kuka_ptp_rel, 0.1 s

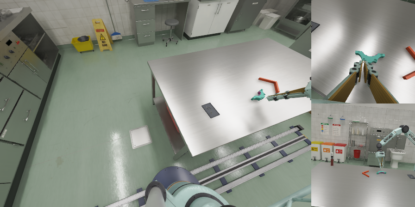R joints 18 50 83 35 56 65, 914 -127 69, 10 47 -88, 97 -25 -3, 6. Torso joints 8. Base. Head 38 56. Camera 36 254 666, 44 35 -83, 62 -79 0

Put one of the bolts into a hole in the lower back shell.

PTP_REL {A1 -0.09, A2 0.03, A3 0.07, A4 0.06, A5 -0.12, A6 0.00}
GRIP(6.9)
